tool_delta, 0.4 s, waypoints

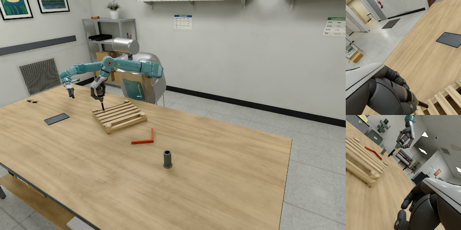R -766 657 1446, 19 93 -32, 39 -37 -84, 0, tips 17 37 106, 18 57 108, 6 43 74. L -465 530 1205, 4 99 15, 76 -13 64, 25, tips 18 -27 123, 23 -67 124, 5 -67 123. Base. Camera 761, -1 49 87, 100 2 0

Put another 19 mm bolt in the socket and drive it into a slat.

R428510520506492553500t500500500m500501500 L459477520506489491485t502468486i498517495m501514494
